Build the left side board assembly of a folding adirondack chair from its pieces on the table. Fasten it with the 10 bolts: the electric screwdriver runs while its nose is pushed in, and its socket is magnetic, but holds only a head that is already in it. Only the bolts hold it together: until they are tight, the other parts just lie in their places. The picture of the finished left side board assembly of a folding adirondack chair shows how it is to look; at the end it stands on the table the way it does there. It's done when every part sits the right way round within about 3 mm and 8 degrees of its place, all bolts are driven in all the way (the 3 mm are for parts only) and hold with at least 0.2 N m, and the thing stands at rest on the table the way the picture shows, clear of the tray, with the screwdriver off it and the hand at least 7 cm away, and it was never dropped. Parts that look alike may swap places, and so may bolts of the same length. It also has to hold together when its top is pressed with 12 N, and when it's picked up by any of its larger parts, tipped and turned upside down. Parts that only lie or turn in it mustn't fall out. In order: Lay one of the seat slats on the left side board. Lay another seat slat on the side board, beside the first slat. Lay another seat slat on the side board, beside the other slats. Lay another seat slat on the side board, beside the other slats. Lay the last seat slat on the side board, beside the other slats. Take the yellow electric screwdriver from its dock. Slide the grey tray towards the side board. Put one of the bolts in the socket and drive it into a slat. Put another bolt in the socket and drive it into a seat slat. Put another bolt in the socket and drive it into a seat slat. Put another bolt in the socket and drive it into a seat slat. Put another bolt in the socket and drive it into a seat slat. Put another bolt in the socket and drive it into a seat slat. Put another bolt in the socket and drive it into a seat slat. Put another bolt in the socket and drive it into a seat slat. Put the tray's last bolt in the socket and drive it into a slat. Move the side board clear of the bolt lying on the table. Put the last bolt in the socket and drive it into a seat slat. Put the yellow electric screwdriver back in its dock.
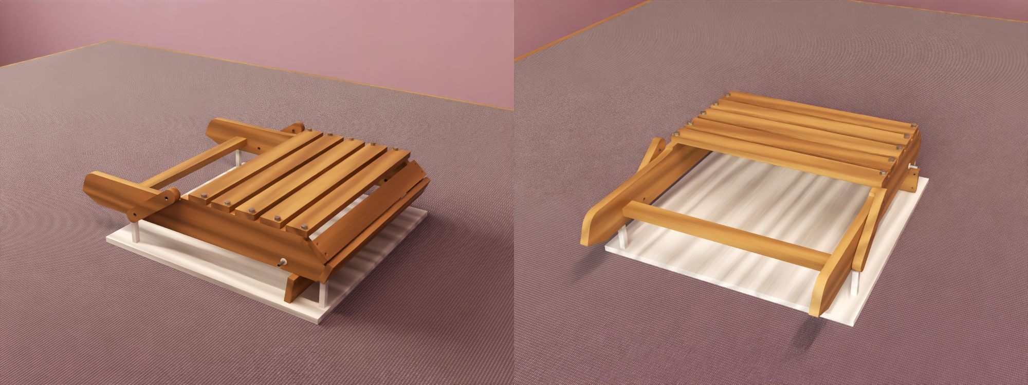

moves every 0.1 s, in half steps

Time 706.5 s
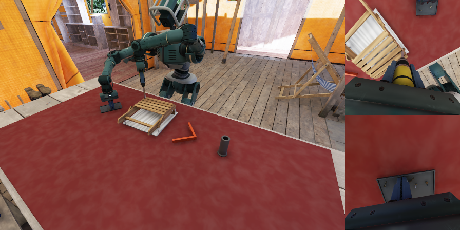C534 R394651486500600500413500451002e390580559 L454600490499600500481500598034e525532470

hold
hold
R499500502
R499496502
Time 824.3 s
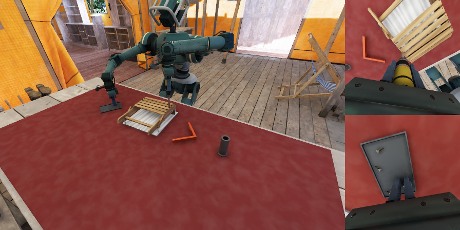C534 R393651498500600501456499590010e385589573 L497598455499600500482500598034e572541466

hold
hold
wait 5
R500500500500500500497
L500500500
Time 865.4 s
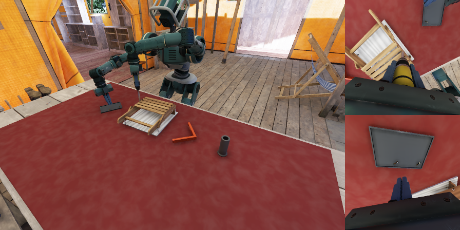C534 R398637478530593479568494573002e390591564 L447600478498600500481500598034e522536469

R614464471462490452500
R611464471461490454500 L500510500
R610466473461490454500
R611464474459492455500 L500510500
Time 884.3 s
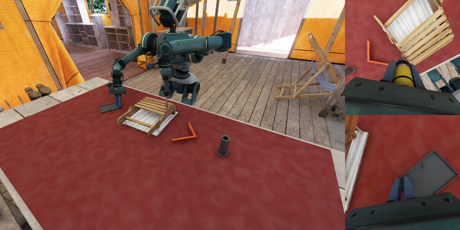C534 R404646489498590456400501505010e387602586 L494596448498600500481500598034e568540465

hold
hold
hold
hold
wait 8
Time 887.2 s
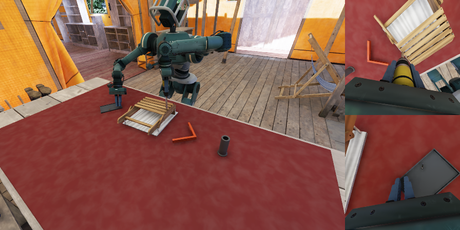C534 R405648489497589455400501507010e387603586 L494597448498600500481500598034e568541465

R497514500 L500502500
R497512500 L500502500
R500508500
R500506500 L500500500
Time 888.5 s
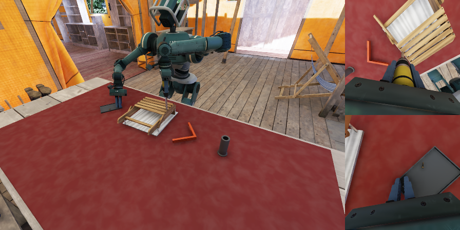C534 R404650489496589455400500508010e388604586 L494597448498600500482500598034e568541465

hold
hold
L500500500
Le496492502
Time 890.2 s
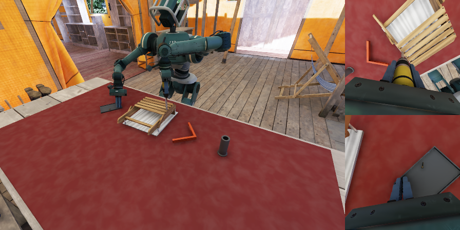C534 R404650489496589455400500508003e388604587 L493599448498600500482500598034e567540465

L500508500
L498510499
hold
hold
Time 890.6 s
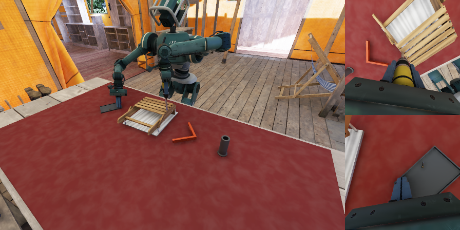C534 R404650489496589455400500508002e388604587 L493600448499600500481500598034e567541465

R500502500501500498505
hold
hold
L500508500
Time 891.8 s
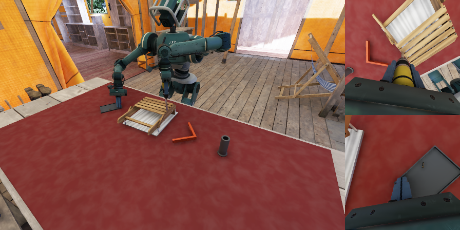C534 R404650489497589455400501508002e388604587 L494600448498600500481500598034e567541465

hold
hold
hold
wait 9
R500498500 L498504499
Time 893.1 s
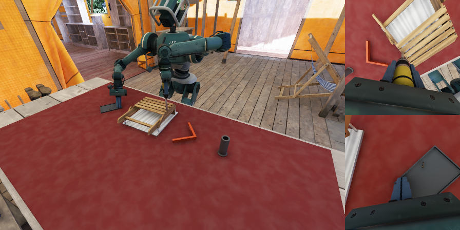C534 R404650489497589455400501508002e388604587 L494600448498600500481500598034e567541465

R500490500 L498502499
R501478498500502500500
R503466497498504496500 L500502500
R512458495499512486500
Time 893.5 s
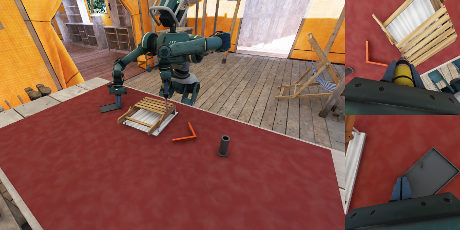C534 R405646489497589455400502510002e387603586 L493600448499600500482500598034e567541465

R523458488498524475500
R538464483501534462500
R551474480502544449500
R556478477504550443500
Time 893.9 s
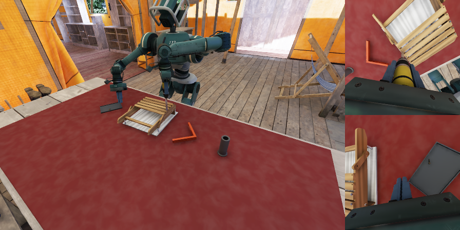C534 R412638486510588454409527532002e389604583 L494600448498600500481500598034e567541465

R558480475505552441500
R558480475511550441500
R559482477512550439500
R559480477516550438500
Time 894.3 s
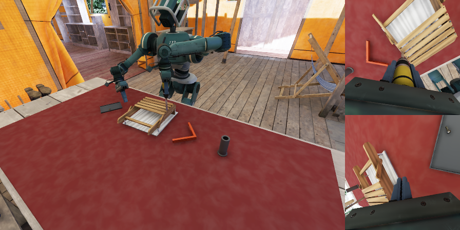C534 R424634480529582452446556563002e394610578 L494600448498600500481500598034e567541465

R559478477521548439500 L500506500
R556478477523546439500 L500510500
R558480478525544440500 L498512499
R556480477528542440500 L498512499
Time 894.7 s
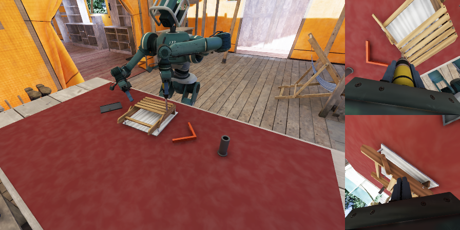C534 R436629475547573451497557582002e401615573 L493600448498600500481500598034e567541465

R559478477531540439500 L498512499
R556478477533538439500 L500512500
R555478476536536439500 L500512500
R550484475537532445500
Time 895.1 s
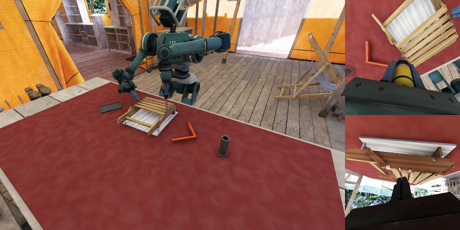C534 R448624470563560451541528587002e409619568 L493601448499600499481500598034e567541465

R549492476530524455500
R544504479522516468500e538518483 L501510498
R537518481513510482500
R527526484505504491500
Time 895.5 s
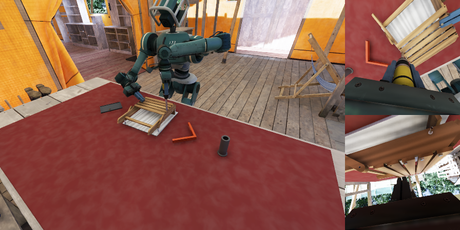C534 R457625466571551451556502583002e416622564 L494601448498600500481500598034e567541465

R519526487
R509524492
R503520497
R500514500
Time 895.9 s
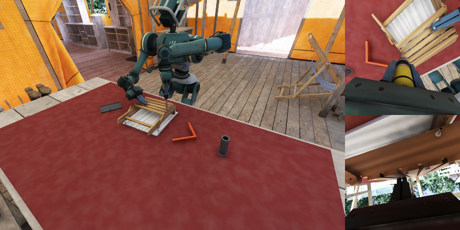C534 R459629464572549451556501583002e419624563 L494601448498600500481500598034e567541465

R500514500
hold
R498514499504500501500
hold
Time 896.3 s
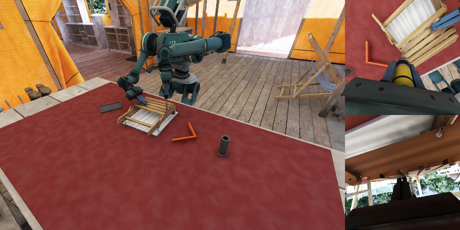C534 R459629464572549450557501583002e419624564 L494601448498600500481500598034e567541465

hold
hold
hold
hold
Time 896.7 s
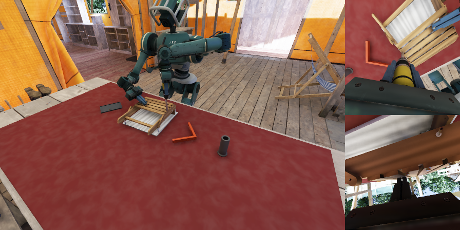C534 R459629464572549451556500583002e419624563 L494601448498600499481500598034e567541465

hold
hold
hold
hold
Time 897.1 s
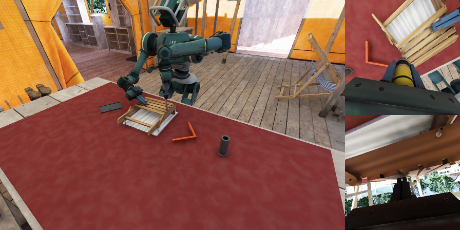C534 R459629464572549451556500583002e419624563 L494601448498600500481500598034e567541465

hold
hold
hold
hold
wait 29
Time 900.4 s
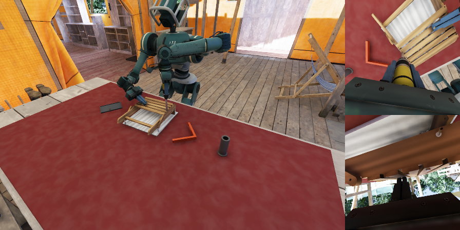C534 R459629464572549451556500583002e419624563 L494601448498600499481500598034e567541465

L498504499
L498498499
L498494499
L498494499
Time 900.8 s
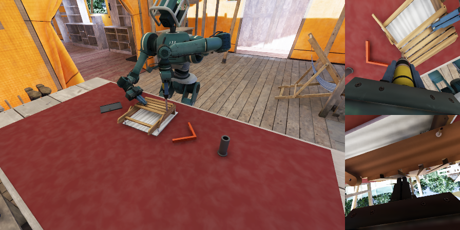C534 R459629464572549451556500583002e419624563 L493600448498600500481500598034e567541465

L500488500
L500484500
L500484500
L498488499
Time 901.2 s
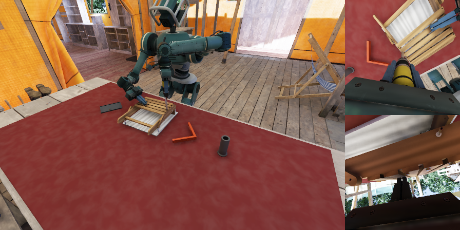C534 R459629464572549451556500583002e419624563 L494598448498600500482500598034e568541465

R500510500 L489484504
R500506500 L477478512
R495498503 L455476525
R486488507502500504500 L437476533e443474499
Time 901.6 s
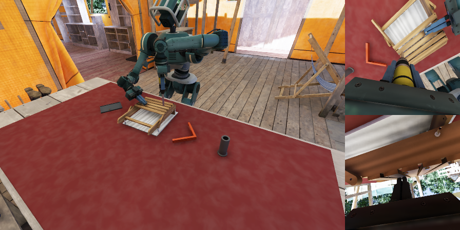C534 R459629464571550451557500582002e418624563 L487593452498600500481500598034e563538465

R470480517502500504500 L423482545
R455480528502500504500 L413484550
R438488539503500505500 L411486553
R423494550505500507500 L409484551
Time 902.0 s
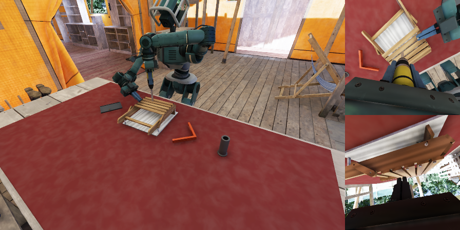C534 R448625471569554452557500582002e412622567 L469590462498600500481500598034e547534465

R416498555505500507500 L409486551e412482514
R418502553505500507500 L408486550
R426502547506500505500 L406486549
R438502539505500504500 L409486549
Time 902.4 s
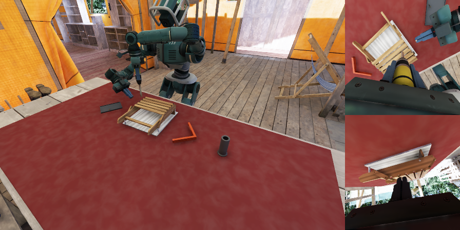C534 R432626482567558454557500582002e404620577 L450587473498600500482500598034e528531469

R455500528 L410486550
R469500518e494498513 L413490552
R484498510 L426494547
R492498504502500501500 L442498537
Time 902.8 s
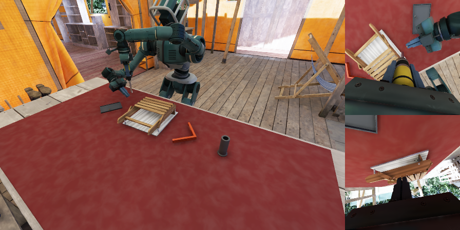C534 R426625485566559454557500582002e402619580 L433586483498600500482500598034e510531477

R499500502 L462504523
L478508513
L492508504
R500500500 L500506500
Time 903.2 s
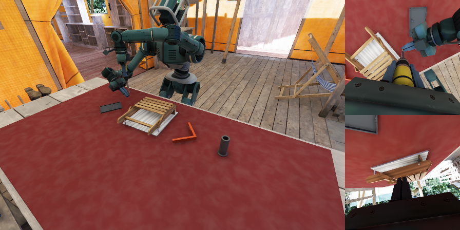C534 R426625485566560454557500582002e401619580 L429588486498600500481500598034e505533480

hold
L501500498
hold
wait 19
L499498502500498500500
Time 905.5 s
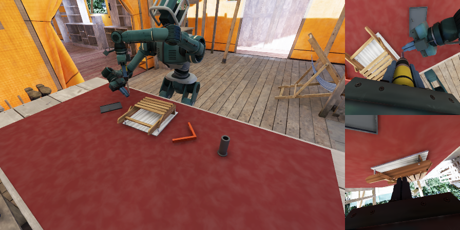C534 R426625485566560454557500582002e401619581 L429588486498600500481500598034e505533480

L496500499500496500500
L491504498500496500500
L490506497502494501500
L491506498502494501500
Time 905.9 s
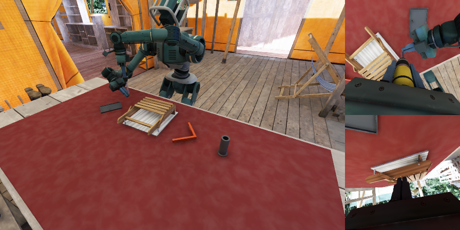C534 R426625485566560454557500582002e401619581 L428589485498600500478499598034e504534481

R500498500 L496504499
L497504500
hold
hold
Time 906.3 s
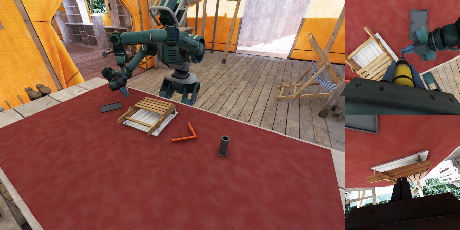C534 R426625485566560454557500582002e401619580 L427590485498600501477499597034e503535481

L500500500
hold
L501500498
L501500498500498500500
L503500500500492500500
L503500500500486500500
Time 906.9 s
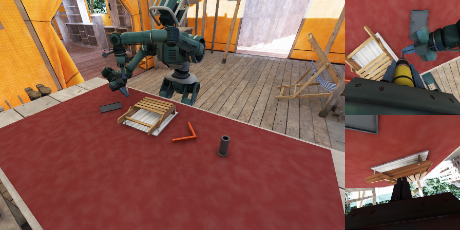C534 R426625485566560454557499582002e401619580 L427590485497600501475499597034e503535480

L503498503500484500500
L503498503500482500500
L499498504498484499500
L497498503500484497500
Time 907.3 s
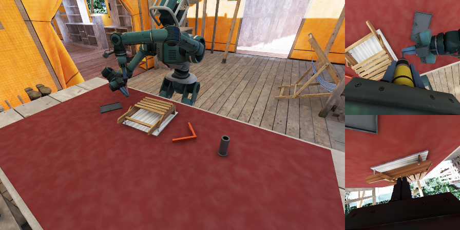C534 R426625485566560454557500582002e401619580 L427590485497600500463499593034e504534481

L496498502501484498500
L497498500502492501500
R500500500 L500500500502524501500e502498501
L502500501502540501500
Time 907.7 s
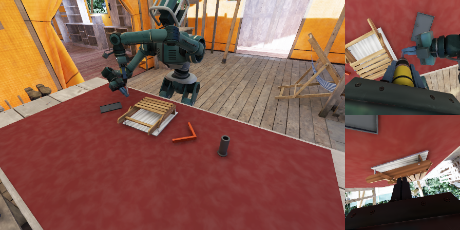C534 R426625485566560454557500582002e401619580 L427591485498600500463499593034e503534481

L500500500500512500500
L500498500500482500500
L500496500500484500500
R500500500 L501494498500500500500
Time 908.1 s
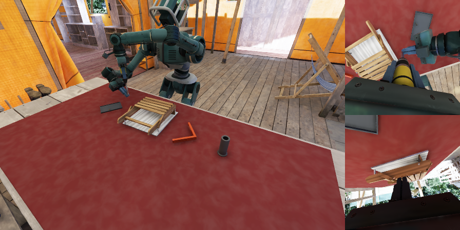C534 R426625485566560454557500582002e401619580 L427591485498600500463499593034e503534482

hold
hold
hold
L502496501500500500500
hold
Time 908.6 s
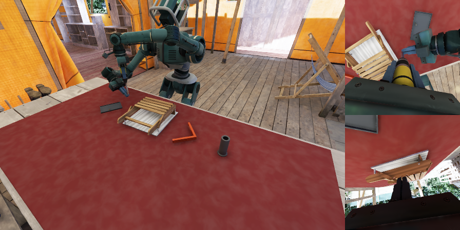C534 R426625485566559454557500582002e401619580 L427590485497600500465499594034e503534481

hold
L500496500
hold
hold
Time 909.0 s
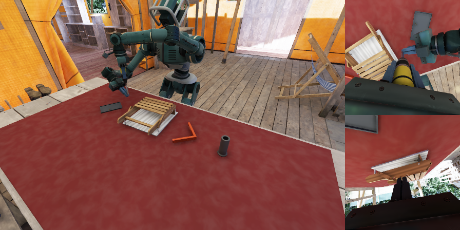C534 R426625485566559454557500582002e401619580 L427590485497600500465499594034e503534481

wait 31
R500504500500500500515
R500504500500500500508
hold
hold
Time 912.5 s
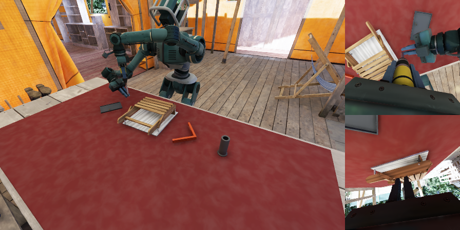C534 R426625485566559454557500582010e401619581 L427590485498600500465499594034e503534481

hold
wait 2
R497498503499500502500
R490500505499498504503 L503498497
R479504506495492512500 L511500491500502500500
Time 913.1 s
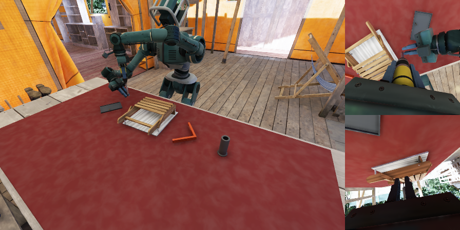C534 R425625486565560455556501583013e401619581 L427590485498600500466499594034e503534481

R472508505493484520500 L524500481500506500500
R463512503487474534500 L544502464500512500500
R457516501485466545500 L559504453498518499500
R454518498484456552500 L563508451498518499500
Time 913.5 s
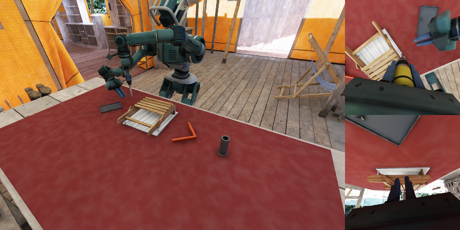C534 R417628486556573461535521591013e397614579 L437591477498600500475500597034e511533476

R453520497486450554500 L553512459500514500500
R453520497487448552500 L536514473500510500500
R454518495490446549500 L520514486
R454518495494442547500 L508510494
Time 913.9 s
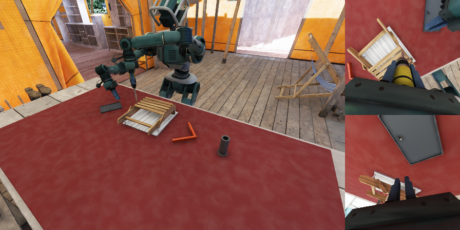C534 R407632486539588474488534593013e393606574 L444595472498600500481500598034e519535471

R453518494497440547500 L501506498501502498500
R453518494499438544500 L500502500
R453518494503438542500 L499500502500500500500
R454518495506438539500
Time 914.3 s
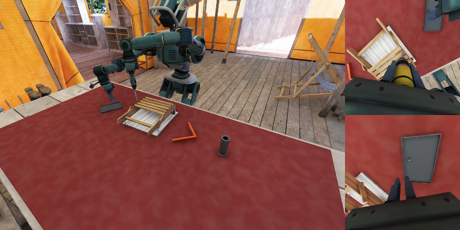C534 R398636485519598488440521577013e392598566 L443595472498600500481500598034e519535471

R459518496510438535500
R463522497511448528500
R470528498510460522500
R482530500507474514500
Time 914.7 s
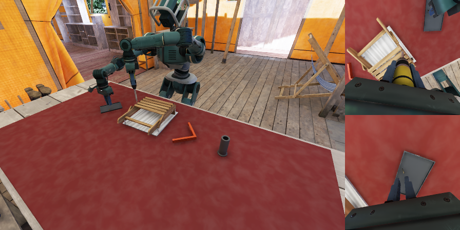C534 R390642485503600500415502552013e393593560 L443595472498600500481500598034e519535471

R492528501502486507500
R497522500
R498514499
R501506498500500500500
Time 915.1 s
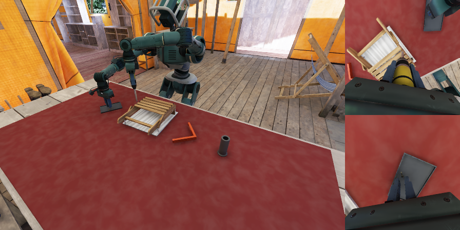C534 R390646485501600500413501549013e394594560 L443595472498600500481500598034e519535471

hold
hold
hold
hold
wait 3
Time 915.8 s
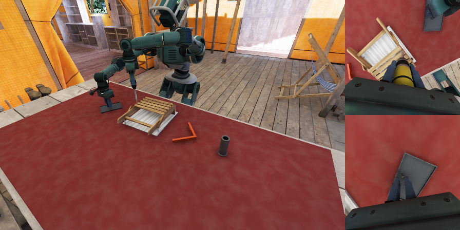C534 R390646485501600500413501549013e394594560 L443595472498600500481500598034e519535471

hold
hold
hold
hold
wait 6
